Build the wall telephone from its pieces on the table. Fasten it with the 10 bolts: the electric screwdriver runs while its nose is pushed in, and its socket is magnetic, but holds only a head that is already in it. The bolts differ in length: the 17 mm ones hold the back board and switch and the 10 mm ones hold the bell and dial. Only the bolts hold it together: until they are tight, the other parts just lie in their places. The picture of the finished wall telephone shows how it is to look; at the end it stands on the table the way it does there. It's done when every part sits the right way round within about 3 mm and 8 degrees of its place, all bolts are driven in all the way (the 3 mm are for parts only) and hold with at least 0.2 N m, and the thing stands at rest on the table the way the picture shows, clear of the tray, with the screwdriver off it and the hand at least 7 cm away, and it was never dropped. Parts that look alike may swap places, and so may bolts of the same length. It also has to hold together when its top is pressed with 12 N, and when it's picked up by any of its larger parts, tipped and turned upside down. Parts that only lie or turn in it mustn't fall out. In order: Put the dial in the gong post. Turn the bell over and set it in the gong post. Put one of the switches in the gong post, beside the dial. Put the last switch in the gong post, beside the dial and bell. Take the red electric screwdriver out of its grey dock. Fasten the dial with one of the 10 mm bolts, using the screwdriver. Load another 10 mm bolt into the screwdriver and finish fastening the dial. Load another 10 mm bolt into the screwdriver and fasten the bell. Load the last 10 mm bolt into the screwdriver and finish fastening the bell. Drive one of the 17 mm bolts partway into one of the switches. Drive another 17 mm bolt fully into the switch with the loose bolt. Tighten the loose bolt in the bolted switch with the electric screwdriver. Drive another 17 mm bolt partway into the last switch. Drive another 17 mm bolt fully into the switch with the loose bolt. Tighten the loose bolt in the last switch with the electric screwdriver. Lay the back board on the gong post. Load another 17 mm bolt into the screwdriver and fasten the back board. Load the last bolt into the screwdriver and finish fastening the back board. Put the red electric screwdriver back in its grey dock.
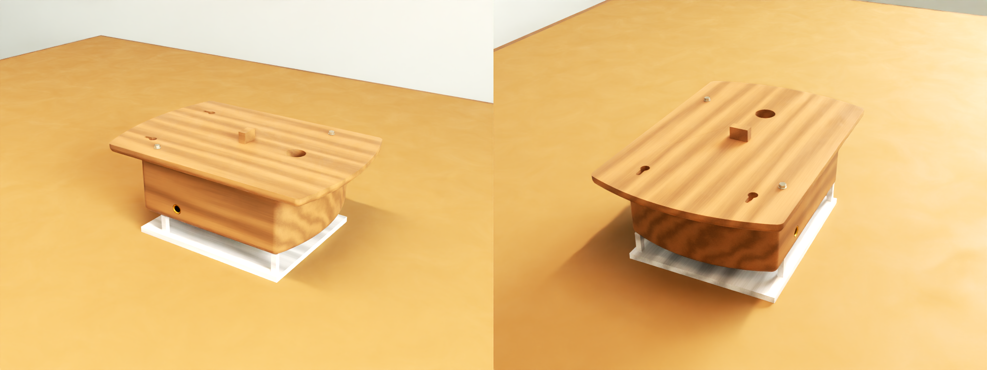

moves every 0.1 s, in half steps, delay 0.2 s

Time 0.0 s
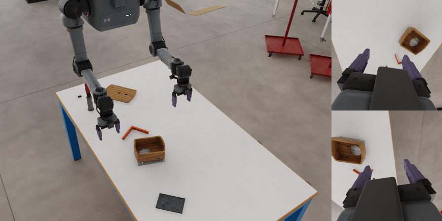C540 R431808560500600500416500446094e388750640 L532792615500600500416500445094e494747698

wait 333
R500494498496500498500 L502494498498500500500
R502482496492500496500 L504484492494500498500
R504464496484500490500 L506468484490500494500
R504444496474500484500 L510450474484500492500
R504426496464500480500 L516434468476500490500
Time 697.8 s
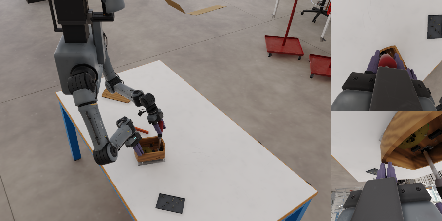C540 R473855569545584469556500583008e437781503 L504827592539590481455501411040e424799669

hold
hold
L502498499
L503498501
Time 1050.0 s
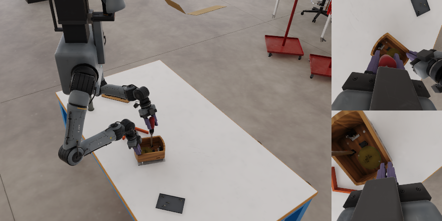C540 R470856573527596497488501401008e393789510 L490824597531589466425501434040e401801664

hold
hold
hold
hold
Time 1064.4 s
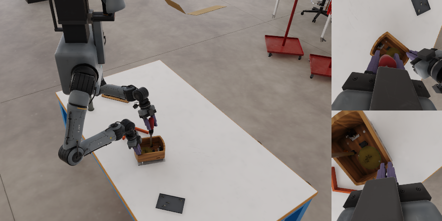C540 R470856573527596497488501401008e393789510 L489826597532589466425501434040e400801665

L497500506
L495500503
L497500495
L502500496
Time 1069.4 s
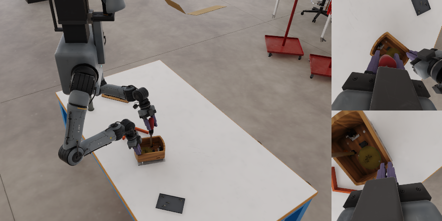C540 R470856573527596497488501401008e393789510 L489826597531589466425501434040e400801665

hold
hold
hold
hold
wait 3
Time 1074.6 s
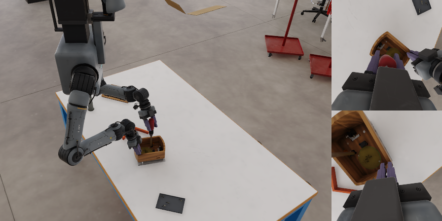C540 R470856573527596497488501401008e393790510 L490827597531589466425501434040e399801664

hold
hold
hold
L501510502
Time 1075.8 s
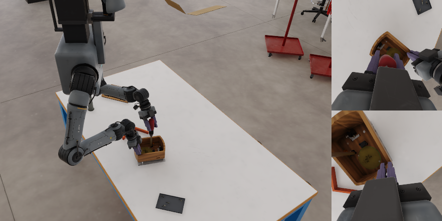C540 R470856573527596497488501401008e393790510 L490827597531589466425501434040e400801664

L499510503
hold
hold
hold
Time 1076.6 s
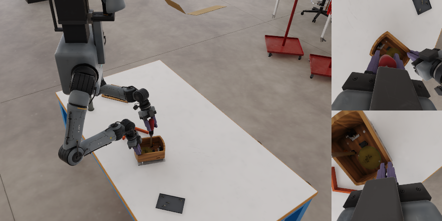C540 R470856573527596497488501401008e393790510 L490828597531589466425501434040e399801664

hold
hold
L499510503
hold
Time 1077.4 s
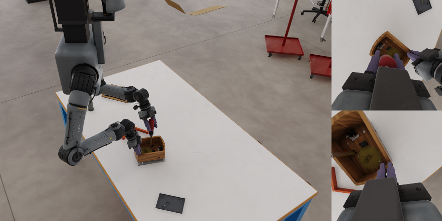C540 R470856573527596497488501401008e393790510 L490828597531589466425501434040e399801664

hold
L501510502
hold
hold
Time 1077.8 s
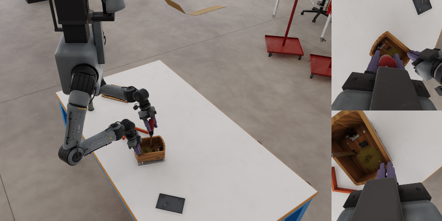C540 R470856573527596497488501401008e393789510 L490828597531589466425501434040e399801664

L500510500
hold
hold
hold
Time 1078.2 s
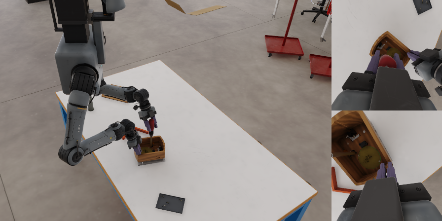C540 R470856573527596497488501401008e393789510 L490828597531589466425501434040e400801664

hold
hold
hold
hold
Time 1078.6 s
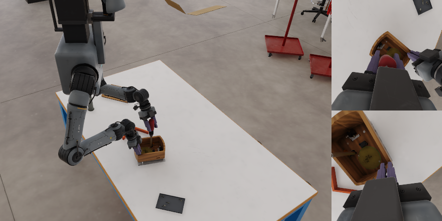C540 R470856573527596497488501401008e393789510 L490828597531589466425501434040e400801664

hold
hold
hold
hold
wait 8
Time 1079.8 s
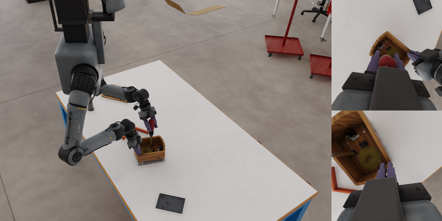C540 R470856573527596497488501401008e393789510 L490828597531589466425501434040e400801664

L498508501
L499500503
L501494502500498500500
L501498502502488499500
L502500503502484499500
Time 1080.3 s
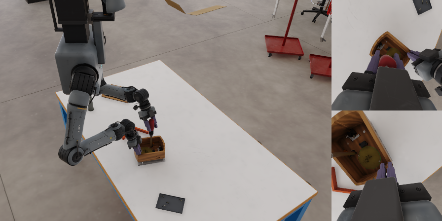C540 R470856573527596497488501401008e393790510 L490827597531589466425501434040e400801664

L502496503500490500500
L501490502
L501484502
L503480505
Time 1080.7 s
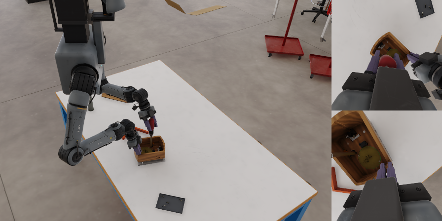C540 R470856573527596497488501401008e393790510 L490827597534589469430501428040e403802669

L504486514
L503490521
L502494520
L503500517
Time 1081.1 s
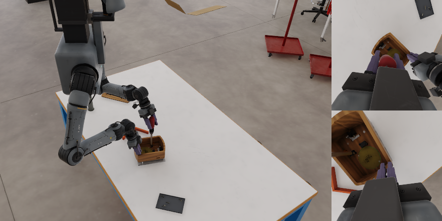C540 R470856573527596497488501401008e393789510 L491824599534589469430501428040e402802668

L503508510
L504510502
L502508499
L500504500
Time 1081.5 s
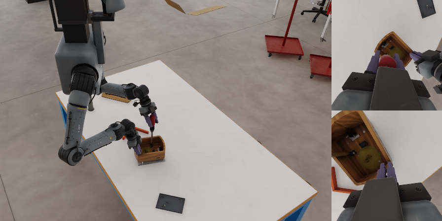C540 R470856573527596497488501401008e393789510 L491825602534589469430501428040e401802668

L500502500
L500502500
L501502502
hold
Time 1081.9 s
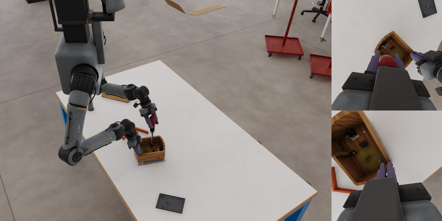C540 R470856573527596497488501401008e393789510 L491826602534589469430501428040e401802668

hold
hold
hold
hold
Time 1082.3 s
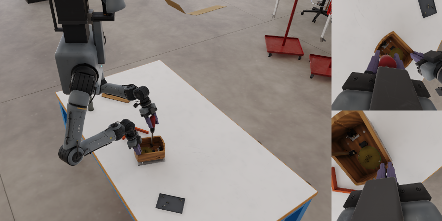C540 R470856573527596497488501401008e393789510 L492826602534589469430501428040e400802667

hold
hold
hold
hold
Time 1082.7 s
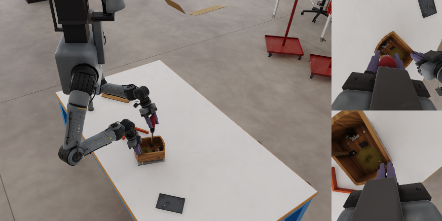C540 R470856573527596497488501401008e393789510 L492826602534589469430501428040e400802667

hold
hold
hold
hold
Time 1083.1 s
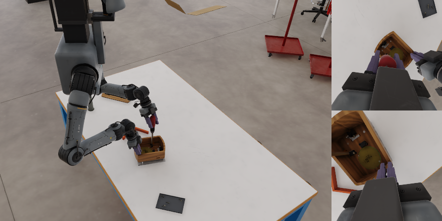C540 R470856573527596497488501401008e393789510 L492826602534589469430501428040e400802667

hold
hold
hold
hold
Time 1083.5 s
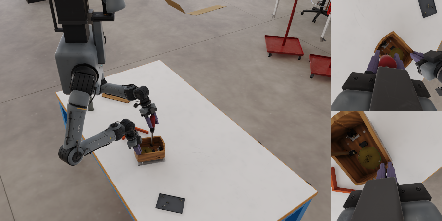C540 R470856573527596497488501401008e393789510 L492826602534589469430501428040e400802667

hold
hold
hold
hold
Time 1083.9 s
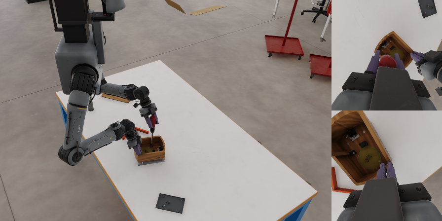C540 R470856573527596497488501401008e393789510 L492826602534589469430501428040e400802667

hold
hold
hold
hold
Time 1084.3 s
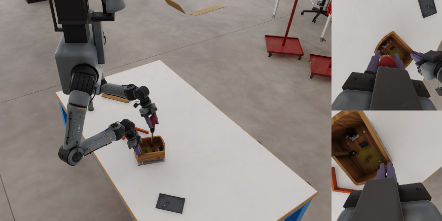C540 R470856573527596497488501401008e393789510 L492826602534589469430501428040e400802667

hold
hold
hold
hold
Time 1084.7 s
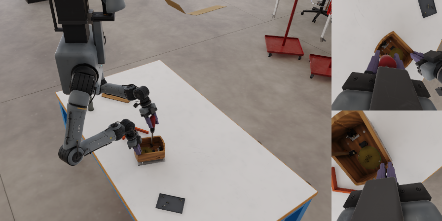C540 R470856573527596497488501401008e393789510 L492826602534589469430501428040e400802667

hold
hold
hold
hold
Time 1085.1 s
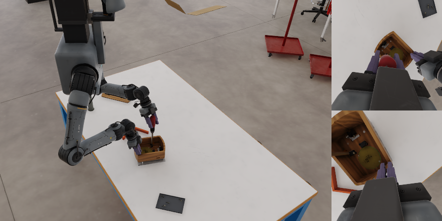C540 R470856573527596497488501401008e393789510 L492826602534589469430501428040e400802667

hold
hold
hold
hold
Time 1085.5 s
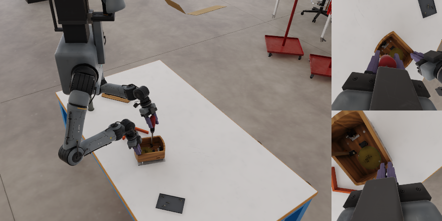C540 R470856573527596497488501401008e393789510 L492826602534589469430501428040e400802667

hold
hold
hold
hold
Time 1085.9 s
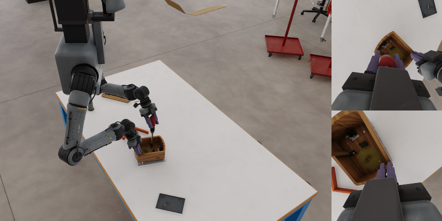C540 R470856573527596497488501401008e393789510 L492826602534589469430501428040e400802667

hold
hold
hold
hold
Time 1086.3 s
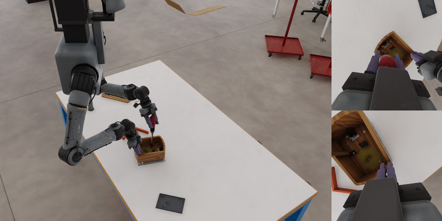C540 R470856573527596497488501401008e393789510 L492826602534589469430501428040e400802667

hold
hold
hold
hold
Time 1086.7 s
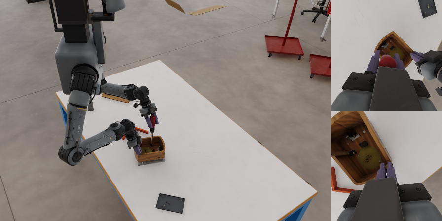C540 R470856573527596497488501401008e393789510 L492826602534589469430501428040e400802667

hold
hold
hold
hold
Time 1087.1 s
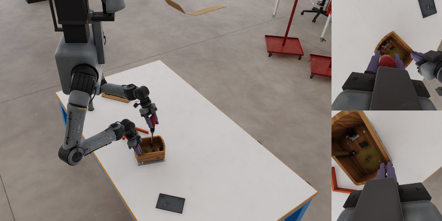C540 R470856573527596497488501401008e393789510 L492826602534589469430501428040e400802667

hold
hold
hold
hold
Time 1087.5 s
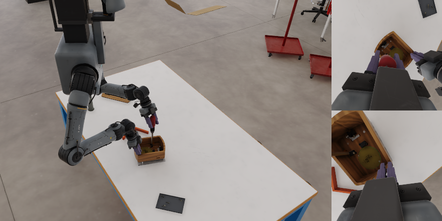C540 R470856573527596497488501401008e393789510 L492826602534589469430501428040e400802667

hold
hold
hold
hold
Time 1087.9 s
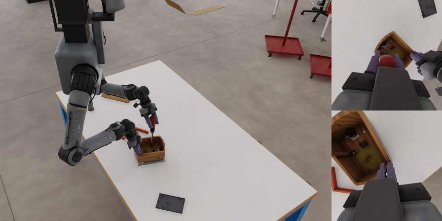C540 R470856573527596497488501401008e393789510 L492826602534589469430501428040e400802667

hold
hold
hold
hold
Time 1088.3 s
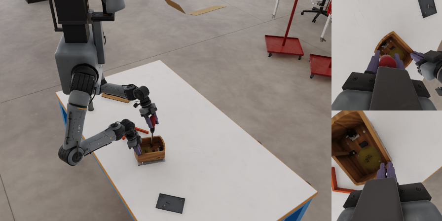C540 R470856573527596497488501401008e393789510 L492826602534589469430501428040e400802667

L498502501
L496502500
L491500501
L496500500
